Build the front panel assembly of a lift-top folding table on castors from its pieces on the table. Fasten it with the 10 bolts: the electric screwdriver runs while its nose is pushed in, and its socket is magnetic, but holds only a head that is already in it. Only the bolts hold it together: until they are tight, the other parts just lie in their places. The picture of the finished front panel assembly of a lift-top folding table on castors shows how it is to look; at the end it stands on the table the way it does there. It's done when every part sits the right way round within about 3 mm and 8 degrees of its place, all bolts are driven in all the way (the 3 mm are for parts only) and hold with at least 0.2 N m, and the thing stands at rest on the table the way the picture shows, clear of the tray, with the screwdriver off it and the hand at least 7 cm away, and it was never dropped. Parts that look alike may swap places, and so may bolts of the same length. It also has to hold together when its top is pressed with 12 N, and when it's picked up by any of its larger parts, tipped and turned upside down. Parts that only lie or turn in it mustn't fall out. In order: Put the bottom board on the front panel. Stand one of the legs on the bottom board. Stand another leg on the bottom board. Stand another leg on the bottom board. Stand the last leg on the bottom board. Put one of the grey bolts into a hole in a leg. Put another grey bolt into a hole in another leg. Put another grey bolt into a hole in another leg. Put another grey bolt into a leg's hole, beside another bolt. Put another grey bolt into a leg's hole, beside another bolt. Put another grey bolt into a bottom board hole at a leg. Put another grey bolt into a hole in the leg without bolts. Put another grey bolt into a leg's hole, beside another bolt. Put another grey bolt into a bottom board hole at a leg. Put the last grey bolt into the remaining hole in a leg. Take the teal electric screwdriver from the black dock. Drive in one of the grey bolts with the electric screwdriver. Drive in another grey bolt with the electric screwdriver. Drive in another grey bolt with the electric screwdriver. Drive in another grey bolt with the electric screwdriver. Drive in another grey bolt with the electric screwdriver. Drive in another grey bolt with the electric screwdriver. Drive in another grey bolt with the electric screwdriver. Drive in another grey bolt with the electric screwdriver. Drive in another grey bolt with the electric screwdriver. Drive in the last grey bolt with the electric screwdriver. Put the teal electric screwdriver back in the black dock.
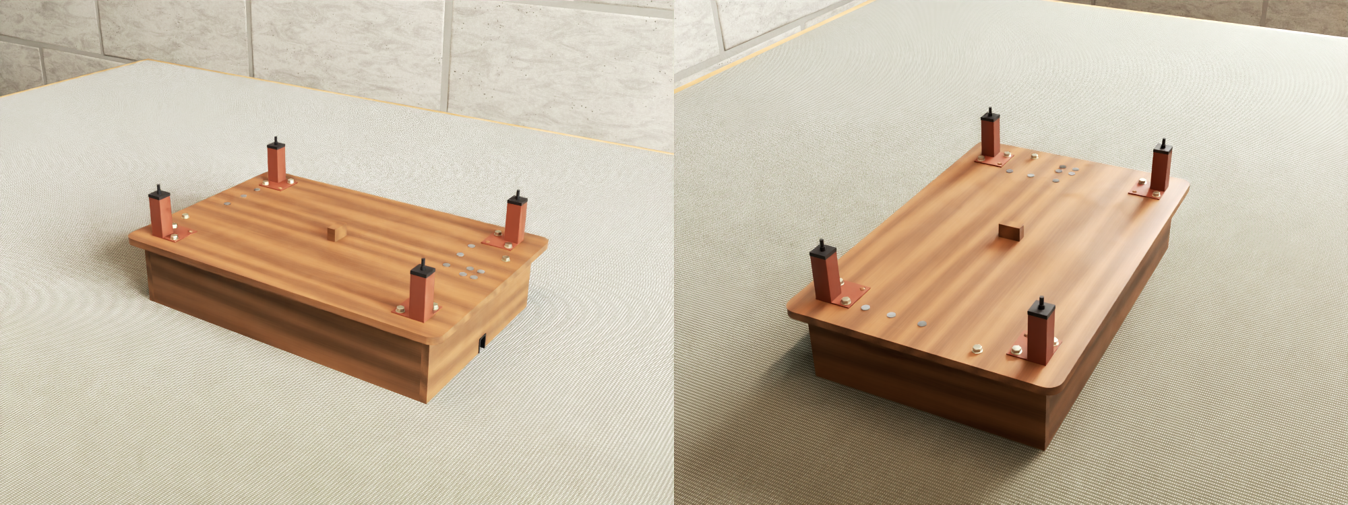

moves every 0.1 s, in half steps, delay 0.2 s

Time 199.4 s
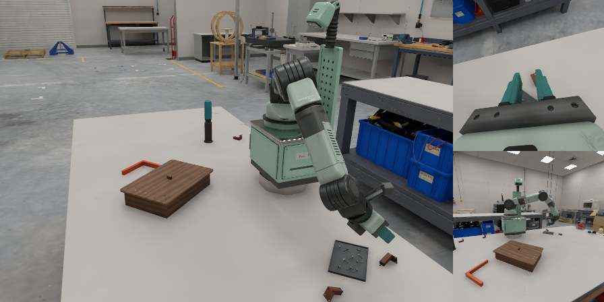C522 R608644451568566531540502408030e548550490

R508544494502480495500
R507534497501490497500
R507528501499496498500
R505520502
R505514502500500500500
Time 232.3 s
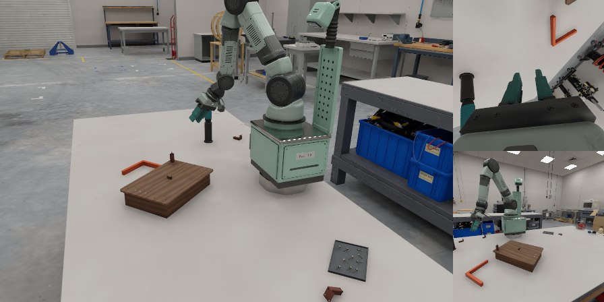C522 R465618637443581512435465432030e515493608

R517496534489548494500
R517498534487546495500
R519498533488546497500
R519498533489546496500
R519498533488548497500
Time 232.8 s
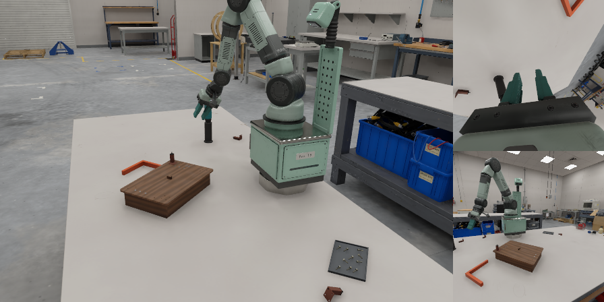C522 R470617646456586525412463472030e517491607

R519500533488548497500
R512500523492532497500
hold
R501500502500502500500
hold
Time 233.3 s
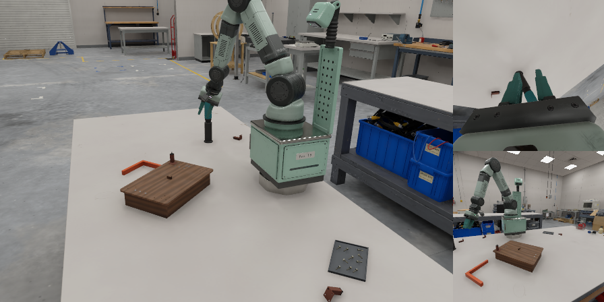C522 R474617653469590531407465509030e517492607

hold
hold
R503500503497504499500
R512502517493522499500
R517502529489538496500
R521504532488546497500
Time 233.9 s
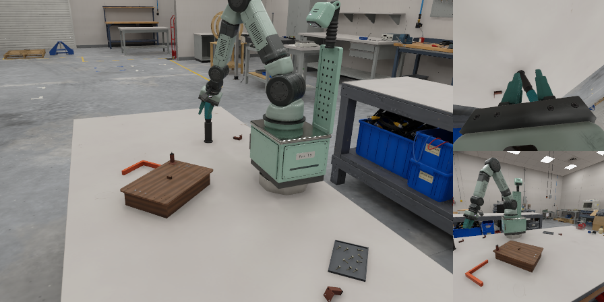C522 R475617655472591531408465517030e517492608

R521506532488548497500
R523506532488548497500
R522506530488548497500
R523506532489548496500
R525508531489546496500
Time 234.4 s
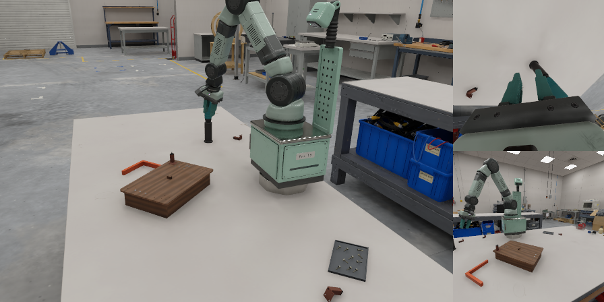C522 R481619664488595529424473559030e514494611

R525510533489548494500e487518521
R525510533489548494500
R526510530489546496500
R526512530491546495500
R526514530490548493500
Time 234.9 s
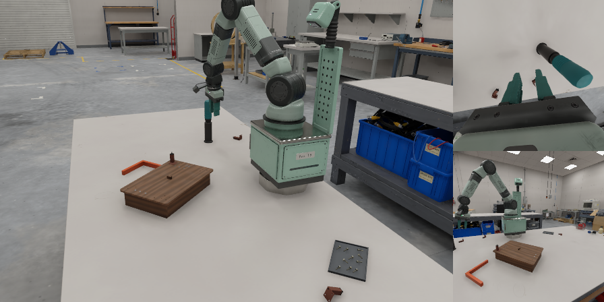C522 R488621672504598520457483589030e510499616

R526516528490548491500
R526516530490548491500
R525518531490546491500
R526520530491546491500
R528524529491546489500
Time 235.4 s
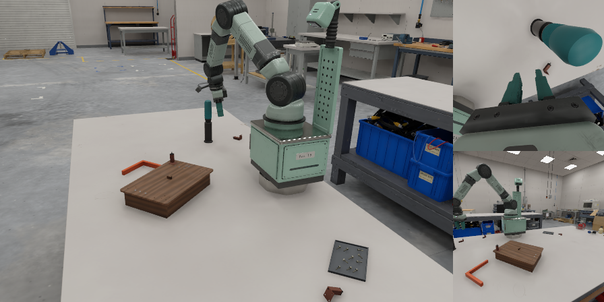C522 R495625680517598506500494600030e504508624

R529528531490546487500
R530532533489546485500e488562551
R534538533490542483500
R538546538489540481500
R539554539489532481500
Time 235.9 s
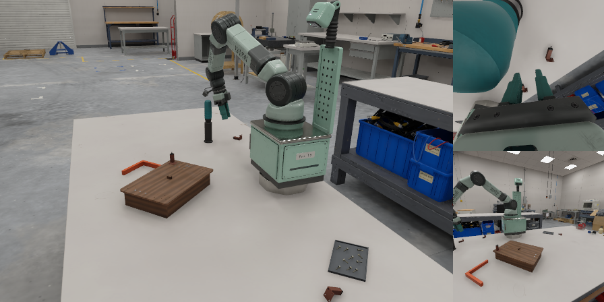C522 R504634689528595486542501591030e500525636

R541560539489524481500
R539562533491514484500
R531558526493506490500
R523548518497502493500
R517540514498502496500
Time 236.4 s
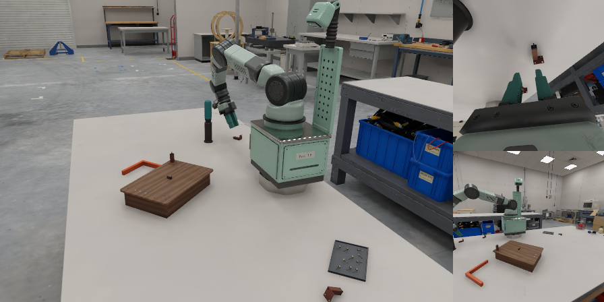C522 R513648697538588472559501581030e500545648

R510532509
R505526507
R502522504
R500518500
R499510498
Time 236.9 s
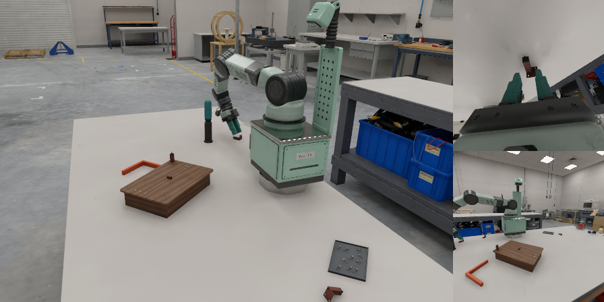C522 R516658700540587470560500580030e503558653

hold
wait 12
R500500500500500500493
R499504503499498498500
R497508503
R499510503
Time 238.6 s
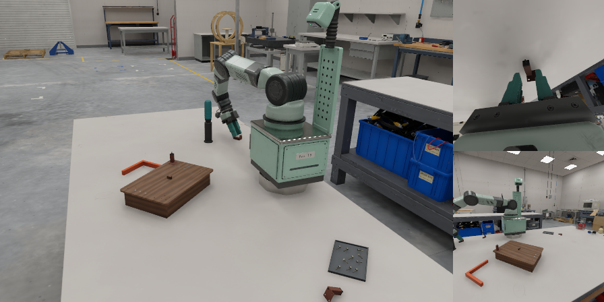C522 R516659700540587470560500580030e503559653

R500510500
R500512500
R500512500
R500508500
hold
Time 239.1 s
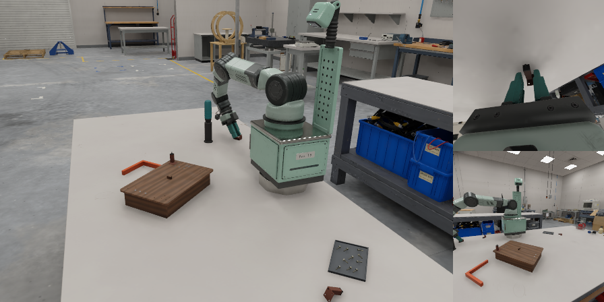C522 R516662701541586470559500581023e503562654

R500502500500500500477
hold
R500500500
hold
hold
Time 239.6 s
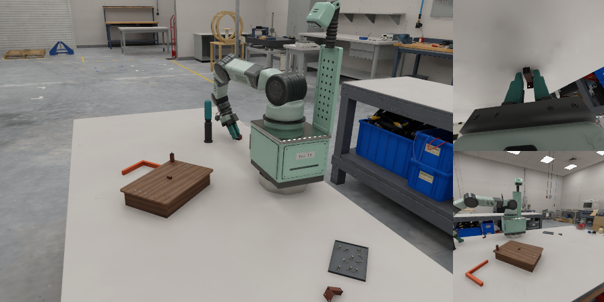C522 R516663700541586470559500581013e503563654

hold
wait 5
Re484510489
hold
hold
hold
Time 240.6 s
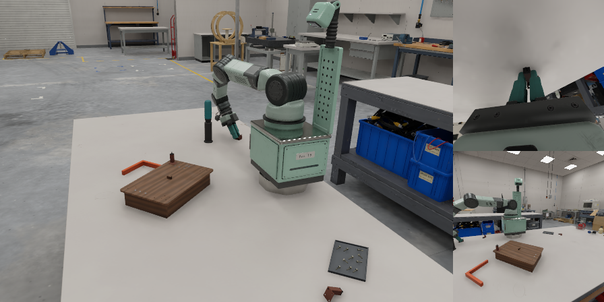C522 R516663700541586470559500581012e501564652

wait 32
R500498500
R499484494
R499466483
R497452469498500505500
R497446453493498510500
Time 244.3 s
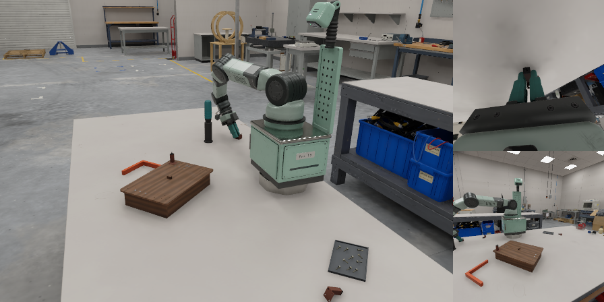C522 R516659699540587470559500581012e499560651

R495442439488494518500
R494438428483492525500
R493438424477490532500
R491444425475488537500
R492454432476486539500
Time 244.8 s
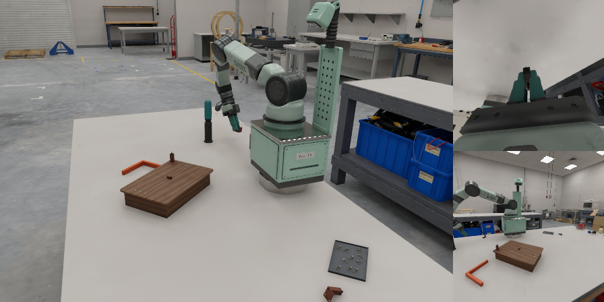C522 R514643682525589462552521583012e502535645

R492458433476484539500
R492462433474482540500e558452507
R493464435476482539500
R492468433477484541500
R492472432477482541500
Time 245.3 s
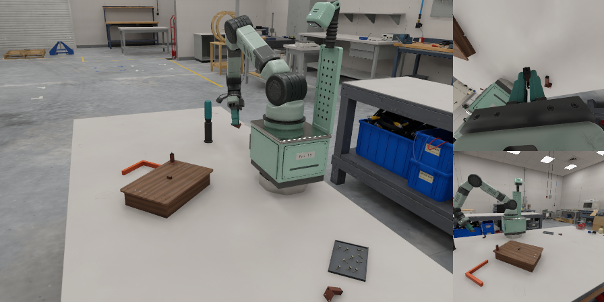C522 R512632663500583444525554581012e516520645

R491474430478480540500
R488474424480478539500
R488478424481476537500
R488480424481474537500
R488484429482470534500
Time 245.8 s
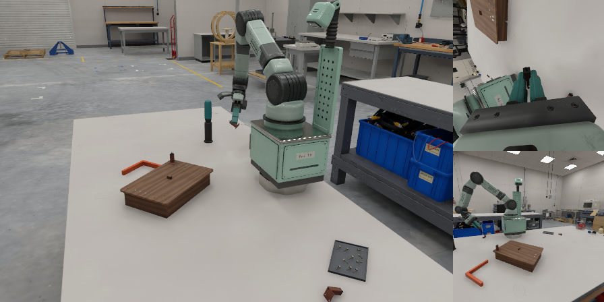C522 R509625643485568428485570569012e526514646

R487486427483466531500e505504507
R486490430486464528500
R488494433488462527500
R487496436490460526500
R486496438489460525500
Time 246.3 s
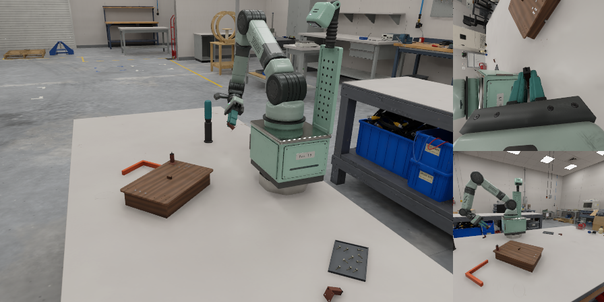C522 R506622624493553415446569548012e525515646

R486498443490460522500
R485500446490458522500
R484502450492458521500
R483502451492458521500
R484504454490458522500e467516490
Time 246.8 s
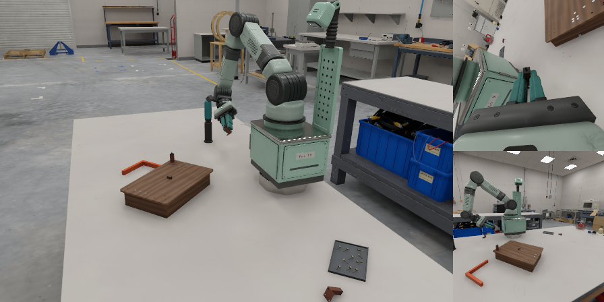C522 R502621608517546413419557514012e516518644

R484504454490456522500
R483506457489456520500
R484506459489458520500
R482508460489458520500
R483510462489458520500
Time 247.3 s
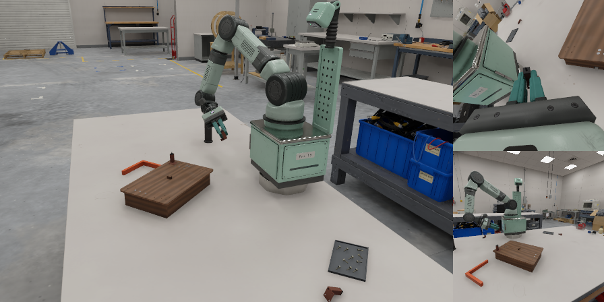C522 R497623596542544421411538474012e505523640

R480510461487458519500
R480512459487458519500e459524477
R477514458487458519500
R475518454487456519500
R473522453488458518500
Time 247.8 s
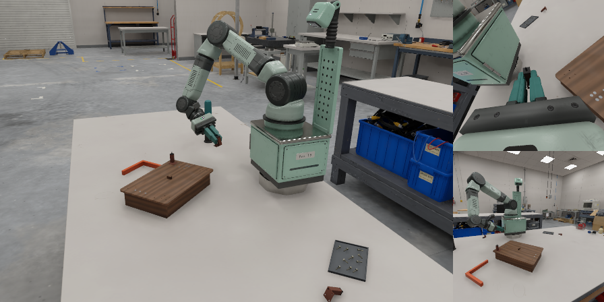C522 R492626585563545437424518437012e493529633

R469526450489460516500
R467530451490468513500
R467532455491476510500
R474530466496484506500
R482530473498490505500
